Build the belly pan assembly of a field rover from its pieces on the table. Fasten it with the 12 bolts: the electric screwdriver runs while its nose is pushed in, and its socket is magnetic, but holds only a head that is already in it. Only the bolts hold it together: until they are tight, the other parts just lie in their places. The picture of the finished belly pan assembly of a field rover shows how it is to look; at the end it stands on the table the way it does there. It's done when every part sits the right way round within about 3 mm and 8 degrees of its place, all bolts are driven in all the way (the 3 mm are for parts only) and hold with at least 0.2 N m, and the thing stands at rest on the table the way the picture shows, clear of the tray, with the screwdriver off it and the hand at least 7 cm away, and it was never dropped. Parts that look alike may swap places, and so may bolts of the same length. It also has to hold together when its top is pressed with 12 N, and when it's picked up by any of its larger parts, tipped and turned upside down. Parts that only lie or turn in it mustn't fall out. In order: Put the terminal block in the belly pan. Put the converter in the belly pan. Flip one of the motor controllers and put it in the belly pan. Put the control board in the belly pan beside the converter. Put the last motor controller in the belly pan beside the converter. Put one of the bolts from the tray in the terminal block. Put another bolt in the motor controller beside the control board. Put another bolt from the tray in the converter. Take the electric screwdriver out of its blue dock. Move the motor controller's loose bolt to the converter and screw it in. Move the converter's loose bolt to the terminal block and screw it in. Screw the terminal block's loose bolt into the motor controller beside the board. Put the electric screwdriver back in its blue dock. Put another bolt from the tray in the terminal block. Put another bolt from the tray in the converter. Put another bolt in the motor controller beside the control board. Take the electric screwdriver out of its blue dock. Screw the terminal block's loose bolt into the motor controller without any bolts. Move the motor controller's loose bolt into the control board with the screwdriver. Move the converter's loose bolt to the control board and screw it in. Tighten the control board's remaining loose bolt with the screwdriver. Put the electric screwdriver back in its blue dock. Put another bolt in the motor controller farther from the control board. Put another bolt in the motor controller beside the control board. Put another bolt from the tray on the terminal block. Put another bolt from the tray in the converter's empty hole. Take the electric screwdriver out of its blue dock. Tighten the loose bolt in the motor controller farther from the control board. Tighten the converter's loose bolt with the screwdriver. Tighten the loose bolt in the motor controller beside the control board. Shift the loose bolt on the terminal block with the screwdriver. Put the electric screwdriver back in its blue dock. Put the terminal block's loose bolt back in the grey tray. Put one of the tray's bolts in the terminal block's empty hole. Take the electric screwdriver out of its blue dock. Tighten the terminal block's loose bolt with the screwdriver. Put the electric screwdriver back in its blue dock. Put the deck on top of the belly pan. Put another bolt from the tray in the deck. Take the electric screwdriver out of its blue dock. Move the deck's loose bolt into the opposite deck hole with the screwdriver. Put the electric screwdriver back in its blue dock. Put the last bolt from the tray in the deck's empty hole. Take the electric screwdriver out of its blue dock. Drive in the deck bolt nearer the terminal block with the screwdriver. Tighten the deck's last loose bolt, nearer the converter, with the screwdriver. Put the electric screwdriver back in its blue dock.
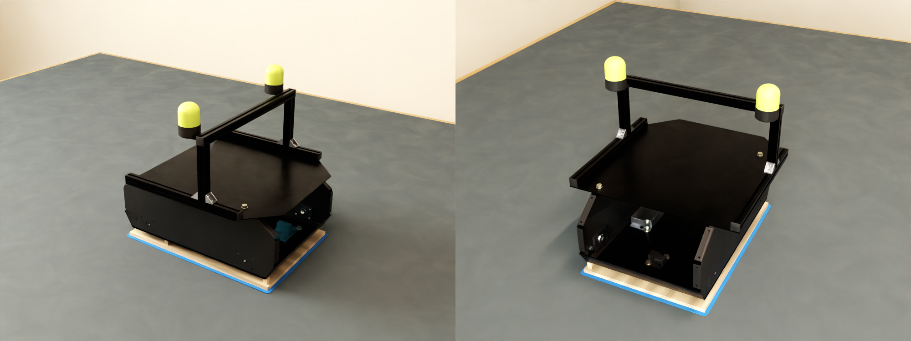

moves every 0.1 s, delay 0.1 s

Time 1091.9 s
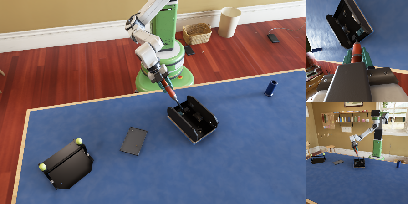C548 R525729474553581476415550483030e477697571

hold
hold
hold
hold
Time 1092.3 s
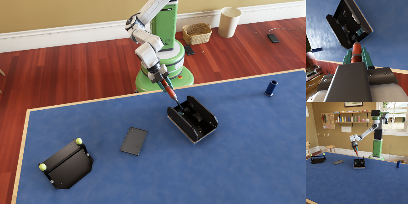C548 R525729474553581476415550483030e477697571

hold
hold
hold
hold
hold
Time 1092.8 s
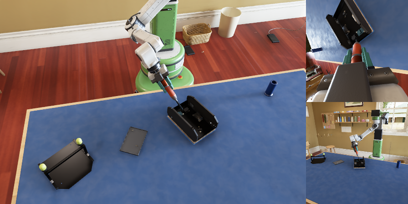C548 R525729474553581476415550483030e477697571

hold
R503497499501501503500
R507493497503501507500
R510491496504500509500
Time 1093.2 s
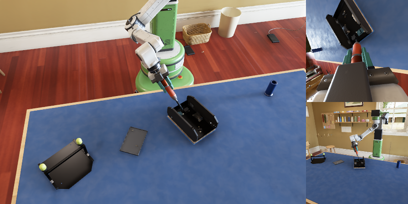C548 R526728473550583476413547484030e476695568

R511491496504500510500
R512492495504500511500
R514492494505500512500
R514493494505500512500
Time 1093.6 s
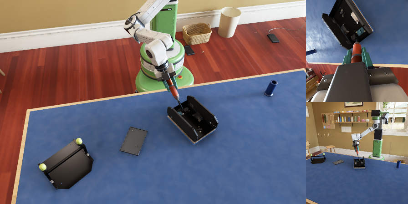C548 R531725471536591482407534486030e477689557

R513495495505500511500e505481472
R511496496505500510500
R511496496505500510500
R511497496505500510500
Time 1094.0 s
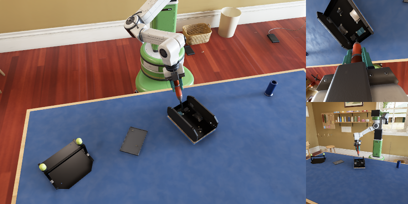C548 R536723469521597488403520488030e480682546

R512497495505500510500
R511498495504500509500
R511499495504500509500
R510500495503500507500
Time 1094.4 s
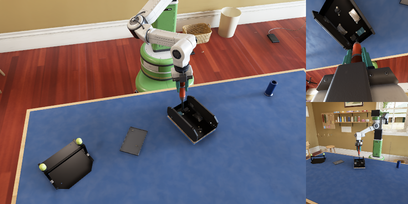C548 R541722467509599494401508489030e485677538

R509500496503500506500
R506500498501500504500
R503500499500500502500
hold
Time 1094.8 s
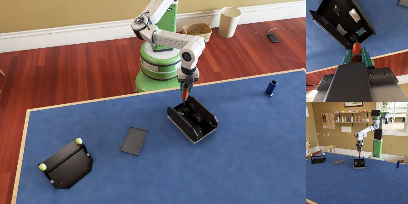C548 R545722465500600498401499489030e490674532

hold
hold
hold
hold
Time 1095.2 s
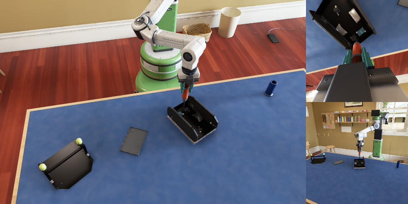C548 R545722465499600498401499490030e490674532

hold
hold
hold
hold
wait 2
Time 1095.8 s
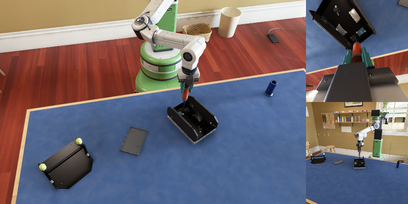C548 R545722465499600498401499490030e490674532

hold
hold
hold
hold
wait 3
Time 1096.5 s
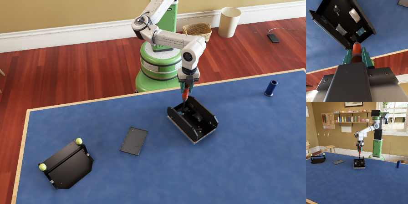C548 R545722465499600498401499490030e490674532

hold
hold
hold
hold
R500501500
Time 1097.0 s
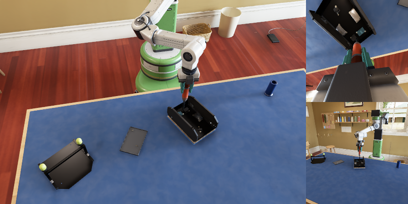C548 R545722465499600498401499490030e490674532

hold
R500502500
hold
R500503500
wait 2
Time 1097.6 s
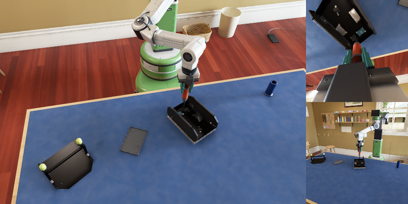C548 R545722465500600498401499489030e490674532

hold
R500503500
hold
hold
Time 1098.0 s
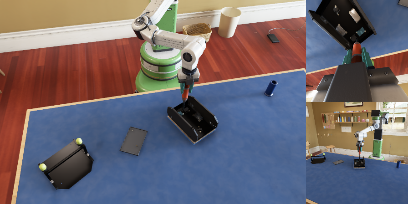C548 R545722465500600498401499489030e490674532

hold
hold
R500503500
hold
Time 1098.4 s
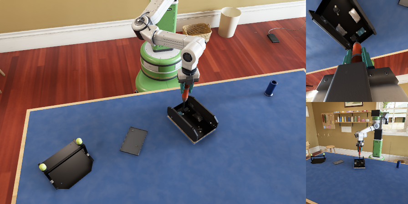C548 R545723465500600498401499489030e490674532

hold
hold
hold
hold
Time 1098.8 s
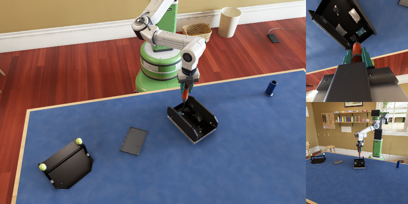C548 R545723465500600498401499489030e490675532

R500503500
hold
hold
hold
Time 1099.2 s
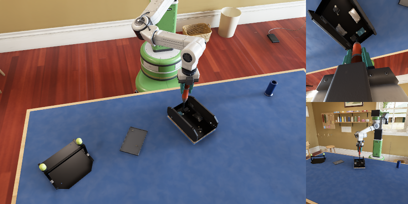C548 R545723465500600498401499489030e490675532

hold
R500503500
hold
hold
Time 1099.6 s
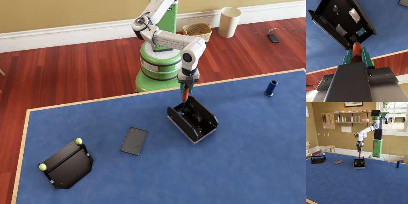C548 R545723465500600498401499489030e490675532

R500503500
hold
hold
hold
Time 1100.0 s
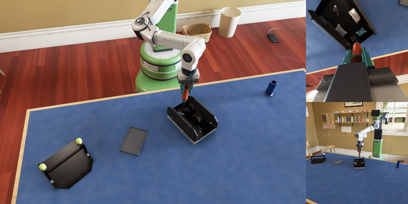C548 R544723465500600498401500489030e490675532

hold
hold
hold
hold
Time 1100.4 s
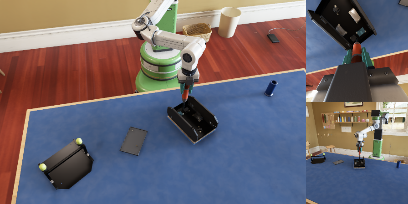C548 R544723465500600498401500489030e490675532

Re566585518
hold
hold
R496507504
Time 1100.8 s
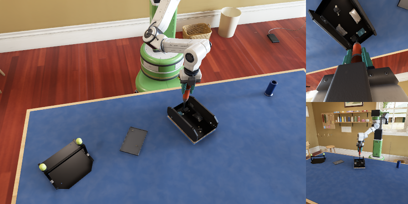C548 R545723464497600498401497489030e504690533

R498501500
hold
R500502501
hold
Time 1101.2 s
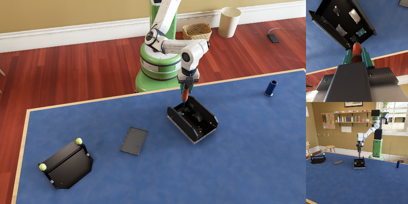C548 R545723465500600497401500489030e507696536

hold
hold
hold
hold
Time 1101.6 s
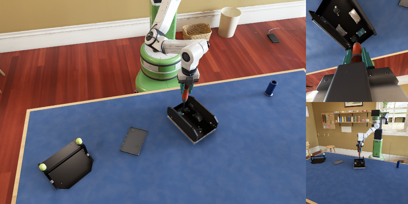C548 R545723465500600497401499489030e507696537

hold
hold
hold
hold
hold
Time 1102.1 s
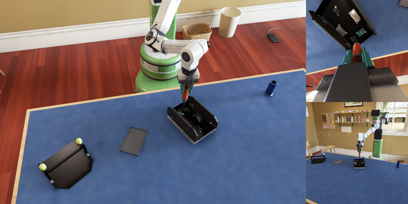C548 R545723465500600497401499489030e507696537

hold
hold
hold
hold
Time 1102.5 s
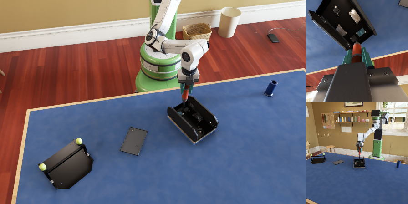C548 R545723465500600497401499489030e507696537

hold
hold
hold
hold
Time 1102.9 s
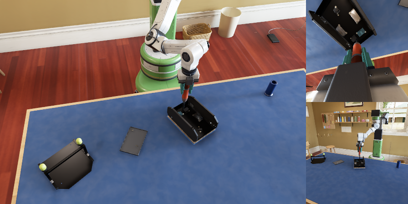C548 R545723465500600497401499489030e507696537

hold
hold
hold
hold
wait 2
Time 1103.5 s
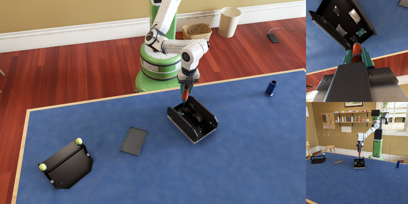C548 R545723465500600497401499489030e507696537

hold
hold
hold
hold
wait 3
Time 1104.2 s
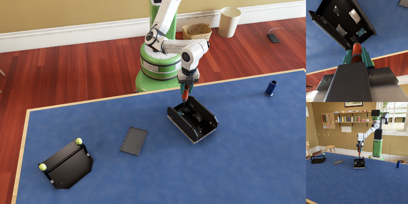C548 R545723465500600497401499489030e507696537

hold
hold
hold
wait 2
R500500501
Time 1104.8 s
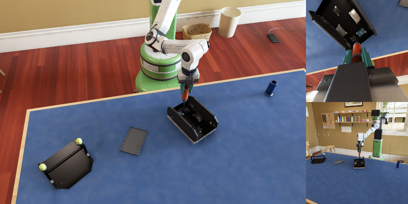C548 R545723465500600497401499489030e507696537

R500496501e495495498
R500491501e491490496
R499485501e490486493
R499480496e489479490
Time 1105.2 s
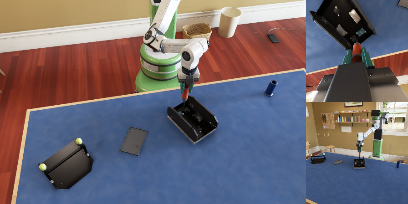C548 R544721465500600497401499489030e505694536

R498481485499500499500e486471487
R496485475497500498500e485465485
R494493468497500498500e488465485
R493498468497500498500e494471487
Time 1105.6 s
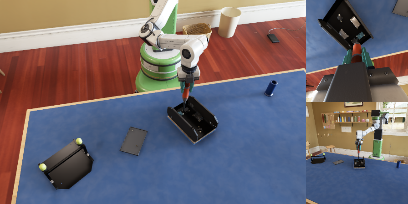C548 R543715458501600496401501489030e500683531

R495499473497500498500
R497499482497500499500
R499499492
hold
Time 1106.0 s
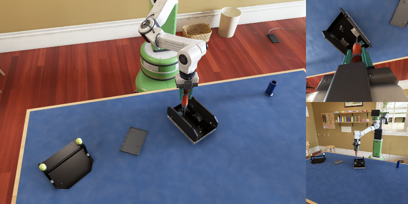C548 R542715448503600492401502489030e499675526

hold
hold
R500499500
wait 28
R499499500
R495504500501500501500
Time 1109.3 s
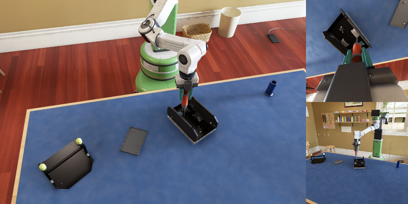C548 R542715448503600492401502489030e499675526

R491509499
R493511497502500502500
R497511496503500502500
R501509497503500502500
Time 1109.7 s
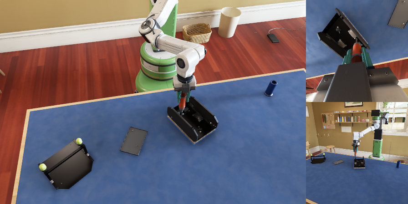C548 R539719447501600495401500490030e500675526

R501507498502500501500
R501504499
R501503500e500498499
R501502500
